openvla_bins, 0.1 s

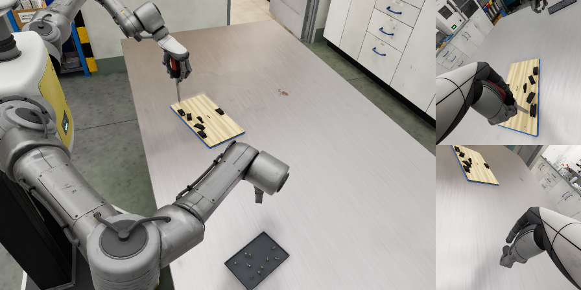R 122 139 911, -4 73 68, 32 -64 70, 0, tips 18 39 122, 19 63 124, 7 47 80, -11 43 71. L -156 -260 1213, -4 74 67, -93 -28 25, 19, tips 16 -32 133, 20 -68 135, 5 -66 133, -11 -46 60. Base. Camera 794, 0 -74 -67

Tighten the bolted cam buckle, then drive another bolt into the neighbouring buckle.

129 133 123 129 145 143 0 128 128 128 128 128 128 128 128 128 128 128 128 127 130 131 128 128 128 11 128 128 128 128 128 128 128 128 128 128 128 128 128 128 128
